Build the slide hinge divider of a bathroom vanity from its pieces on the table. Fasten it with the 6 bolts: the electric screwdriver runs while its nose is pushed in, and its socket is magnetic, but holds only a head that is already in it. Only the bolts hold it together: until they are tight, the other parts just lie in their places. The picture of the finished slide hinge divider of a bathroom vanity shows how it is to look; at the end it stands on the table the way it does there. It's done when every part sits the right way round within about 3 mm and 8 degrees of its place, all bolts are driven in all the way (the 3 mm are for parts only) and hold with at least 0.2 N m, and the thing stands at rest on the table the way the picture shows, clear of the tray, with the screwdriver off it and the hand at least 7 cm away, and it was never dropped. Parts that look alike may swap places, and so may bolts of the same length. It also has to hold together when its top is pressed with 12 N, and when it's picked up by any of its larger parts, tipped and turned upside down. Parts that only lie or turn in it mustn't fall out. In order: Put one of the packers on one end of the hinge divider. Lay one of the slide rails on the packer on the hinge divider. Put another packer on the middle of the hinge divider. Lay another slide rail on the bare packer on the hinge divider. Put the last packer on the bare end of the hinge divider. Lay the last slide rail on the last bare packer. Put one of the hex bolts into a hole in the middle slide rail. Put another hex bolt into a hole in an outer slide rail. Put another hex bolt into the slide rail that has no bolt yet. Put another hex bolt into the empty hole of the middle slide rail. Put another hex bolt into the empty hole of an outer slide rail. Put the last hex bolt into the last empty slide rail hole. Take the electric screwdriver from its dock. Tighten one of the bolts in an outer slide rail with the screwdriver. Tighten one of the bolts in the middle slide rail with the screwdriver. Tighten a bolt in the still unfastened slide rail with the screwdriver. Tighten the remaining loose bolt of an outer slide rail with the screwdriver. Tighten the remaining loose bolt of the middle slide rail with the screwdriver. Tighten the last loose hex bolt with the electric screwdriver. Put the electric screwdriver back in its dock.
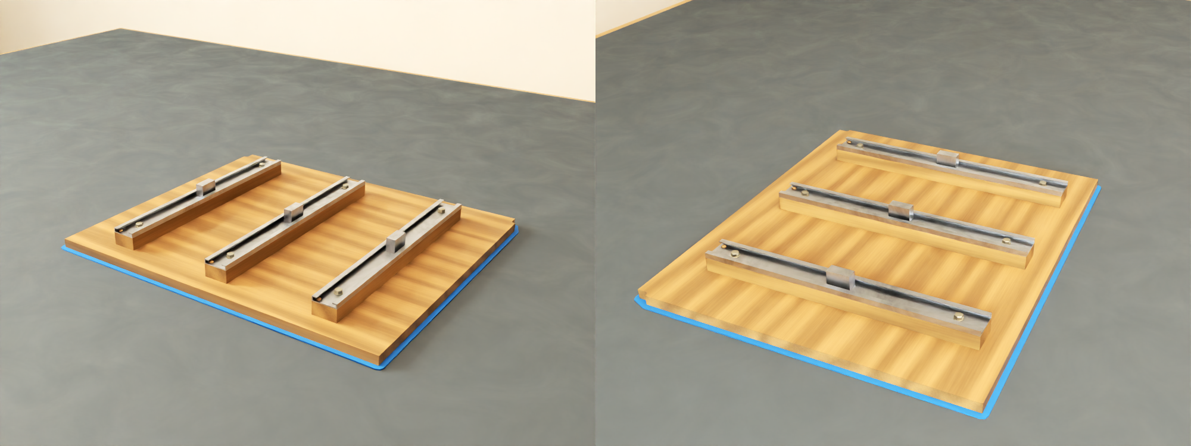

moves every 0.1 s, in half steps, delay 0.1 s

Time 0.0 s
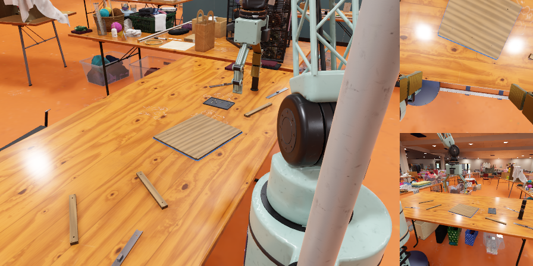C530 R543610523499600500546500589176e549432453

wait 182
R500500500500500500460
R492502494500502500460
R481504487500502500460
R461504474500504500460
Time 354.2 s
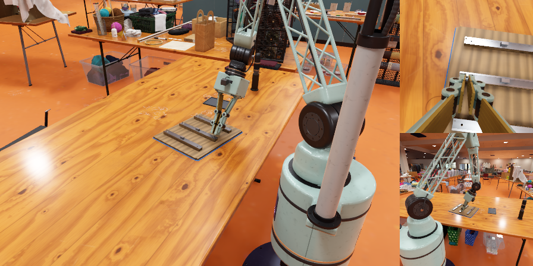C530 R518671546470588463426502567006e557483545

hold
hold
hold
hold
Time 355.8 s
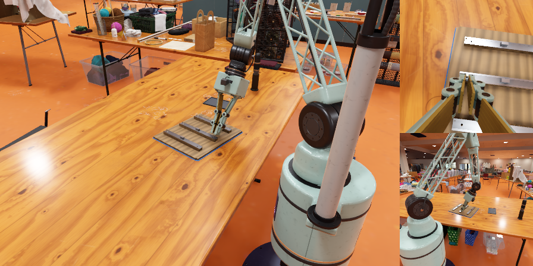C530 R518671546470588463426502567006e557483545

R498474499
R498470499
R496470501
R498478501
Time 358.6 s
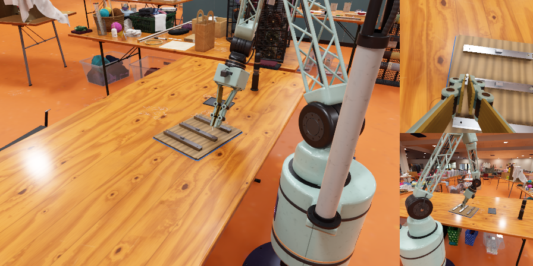C530 R517662546470588463426503567006e560478538

hold
hold
hold
hold
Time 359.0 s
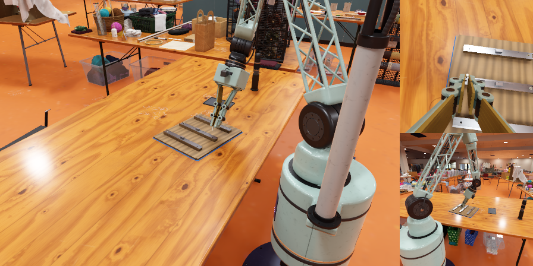C530 R517662546470588463426503567006e560478538

hold
hold
hold
hold
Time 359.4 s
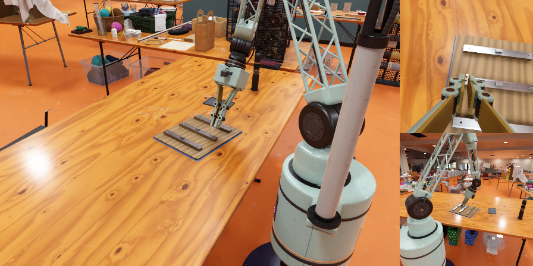C530 R517662546470588463426503567006e560478538

hold
hold
hold
hold
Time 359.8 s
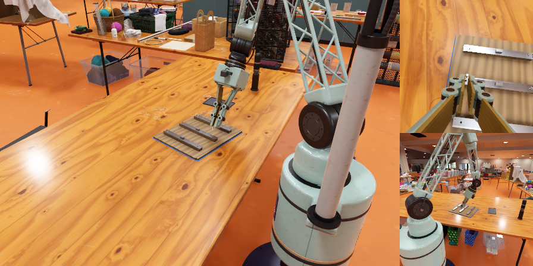C530 R517662546470588463426503567006e560478538

hold
hold
hold
hold
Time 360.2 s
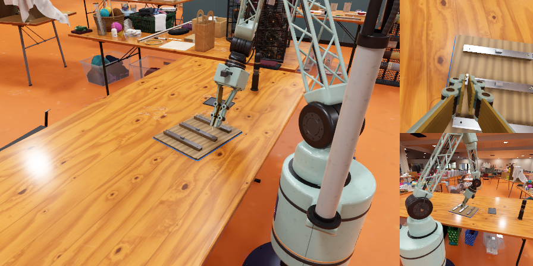C530 R517662546470588463426503567006e560478538

hold
hold
hold
hold
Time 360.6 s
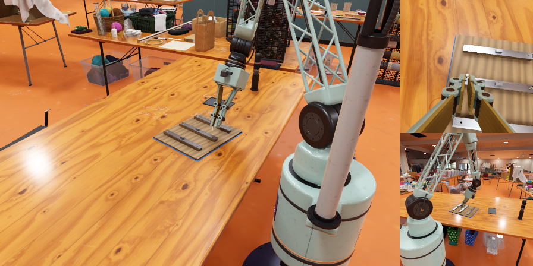C530 R517662546470588463426503567006e560478538

hold
hold
hold
hold
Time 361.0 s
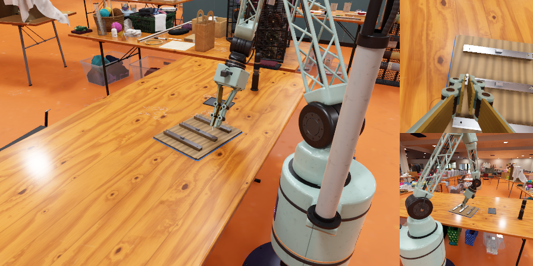C530 R517662546470588463426503567006e560478538

hold
hold
hold
hold
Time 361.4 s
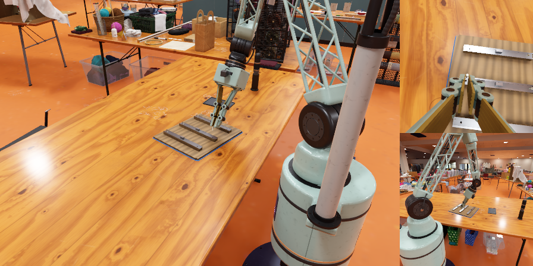C530 R517662546470588463426503567006e560478538

hold
hold
hold
hold
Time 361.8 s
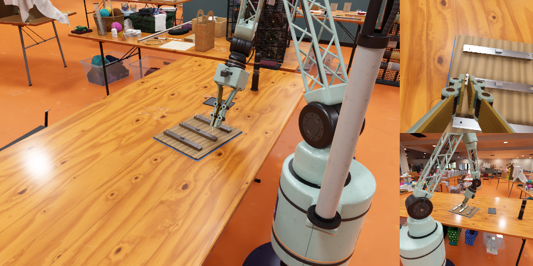C530 R517662546470588463426503567006e560478538

hold
hold
hold
hold
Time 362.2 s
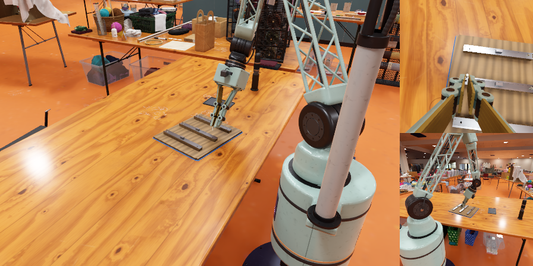C530 R517662546470588463426503567006e560478538

hold
hold
hold
hold
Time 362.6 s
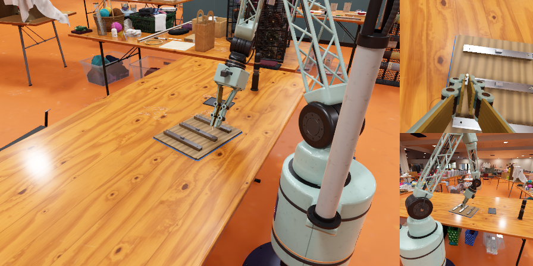C530 R517662546470588463426503567006e560478538

hold
hold
hold
hold
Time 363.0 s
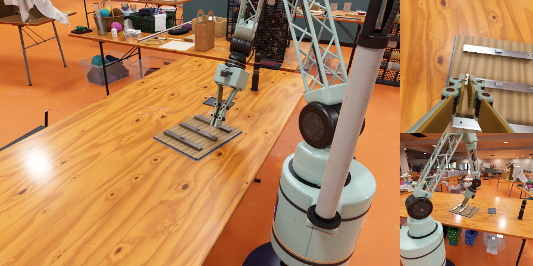C530 R517662546470588463426503567006e560478538

hold
hold
hold
hold
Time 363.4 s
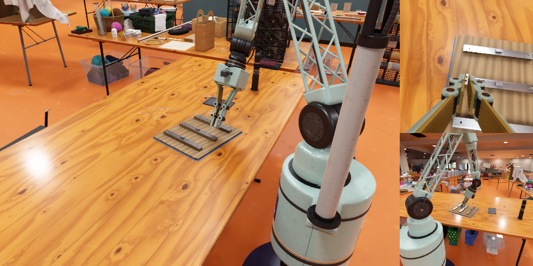C530 R517662546470588463426503567006e560478538

hold
hold
hold
hold
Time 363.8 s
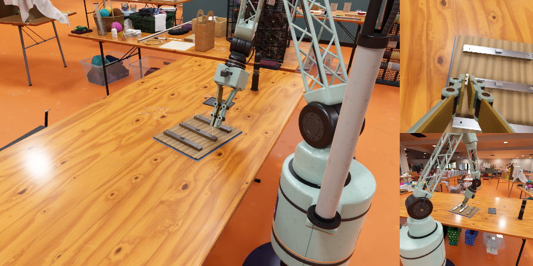C530 R517662546470588463426503567006e560478538

hold
hold
hold
hold
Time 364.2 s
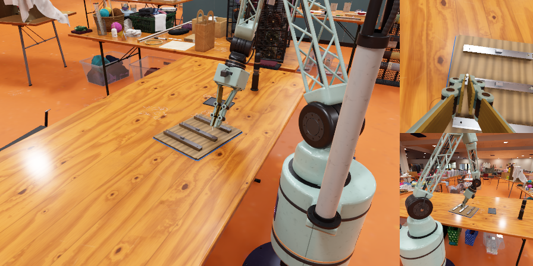C530 R517662546470588463426503567006e560478538

hold
hold
hold
hold
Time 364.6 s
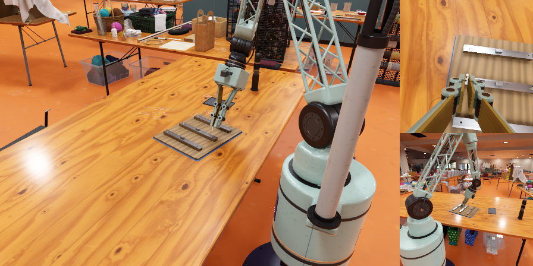C530 R517662546470588463426503567006e560478538

hold
hold
hold
hold
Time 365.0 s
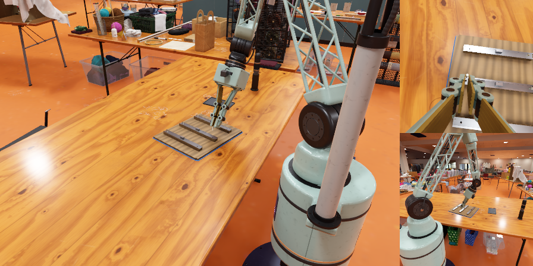C530 R517662546470588463426503567006e560478538

hold
hold
hold
hold
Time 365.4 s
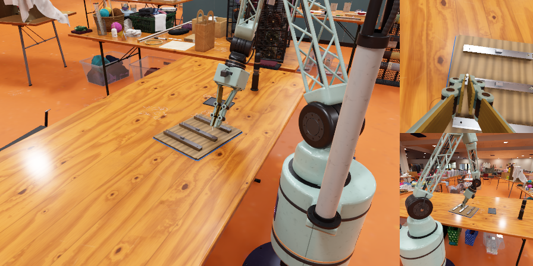C530 R517662546470588463426503567006e560478538

hold
hold
hold
hold
